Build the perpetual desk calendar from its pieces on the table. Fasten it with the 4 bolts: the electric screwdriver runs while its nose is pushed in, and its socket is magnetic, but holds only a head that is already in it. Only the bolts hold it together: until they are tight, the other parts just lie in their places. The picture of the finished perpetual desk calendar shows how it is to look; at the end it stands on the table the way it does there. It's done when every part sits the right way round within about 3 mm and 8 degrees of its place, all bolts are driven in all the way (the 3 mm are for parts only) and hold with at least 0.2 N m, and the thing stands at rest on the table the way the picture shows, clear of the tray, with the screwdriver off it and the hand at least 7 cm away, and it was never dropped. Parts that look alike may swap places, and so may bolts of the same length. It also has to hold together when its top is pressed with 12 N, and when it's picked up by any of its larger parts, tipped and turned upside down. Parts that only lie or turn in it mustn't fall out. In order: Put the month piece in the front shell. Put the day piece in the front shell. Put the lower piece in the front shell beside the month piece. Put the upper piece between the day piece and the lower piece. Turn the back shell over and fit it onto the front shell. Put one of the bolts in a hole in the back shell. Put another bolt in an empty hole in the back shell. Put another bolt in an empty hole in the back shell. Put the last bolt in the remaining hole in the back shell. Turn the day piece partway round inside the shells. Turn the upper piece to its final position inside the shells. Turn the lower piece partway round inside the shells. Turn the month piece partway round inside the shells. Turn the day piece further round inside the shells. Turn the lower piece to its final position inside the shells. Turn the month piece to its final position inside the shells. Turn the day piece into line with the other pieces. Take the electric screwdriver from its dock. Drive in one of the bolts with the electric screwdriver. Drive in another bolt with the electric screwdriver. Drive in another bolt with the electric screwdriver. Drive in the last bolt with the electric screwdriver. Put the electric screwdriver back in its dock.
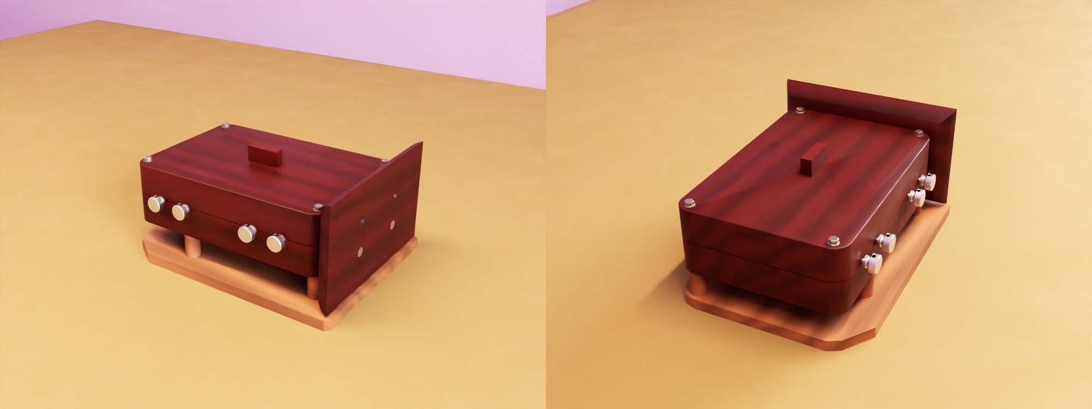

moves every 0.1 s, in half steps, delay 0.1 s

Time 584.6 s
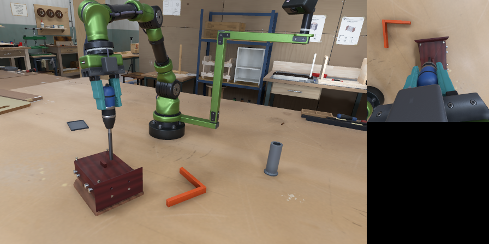C521 R452550404515598484430500429035e470490486

R427494519500504500500
R429492520
R429490520502502501500
R434492518
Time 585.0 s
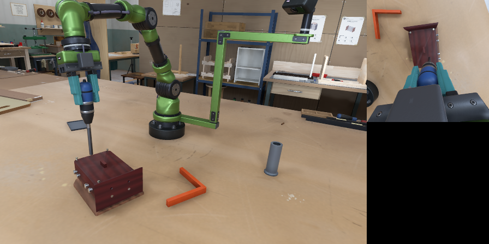C521 R436548409515598484429500430035e465491486

R445496516500502500500
R463496510
R476496505500502500500
hold
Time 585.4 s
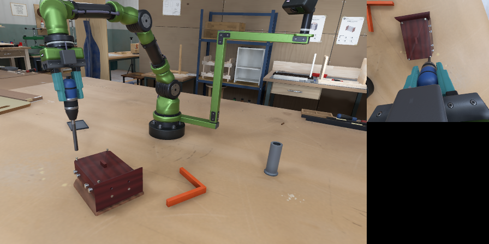C521 R426547412515598484428500431035e460493485

hold
hold
R500498500
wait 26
R501502498
R503508499
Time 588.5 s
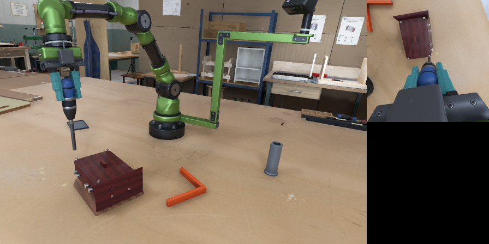C521 R425547412515598484428500431035e460494484

R505516498
R503522497
R503522497
R503516499
